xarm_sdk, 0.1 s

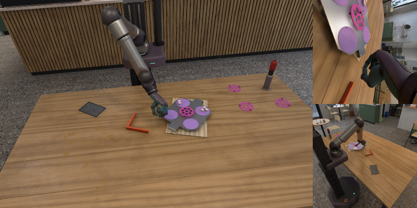R 568 77 70, 53 -29 -80, 39 92 -8, 0, tips 17 39 106, 19 51 108, 6 43 72, -9 40 64, -21 39 58. Base. Camera 1452 13 877, -78 5 -62, 10 99 -4
arm.set_servo_cartesian([568.2, 77.4, 70.4, -174.4, 36.6, 160.5])
arm.set_gripper_position(0)
arm.move_thumb(17.5, 38.7, 106.3)
arm.move_index(19.1, 51.4, 108.0)
arm.move_middle(6.2, 43.1, 71.5)
arm.move_ring(-9.5, 40.3, 63.8)
arm.move_little(-21.1, 39.5, 57.9)
base.move(0.0, 0.0, 0.0)

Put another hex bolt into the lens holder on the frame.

arm.set_servo_cartesian([565.9, 129.4, 75.7, -176.7, 37.3, 171.6])
arm.move_thumb(17.5, 39.8, 105.4)
arm.move_index(19.2, 50.5, 107.3)
arm.move_middle(6.0, 43.6, 71.3)
arm.move_little(-20.8, 39.5, 57.6)
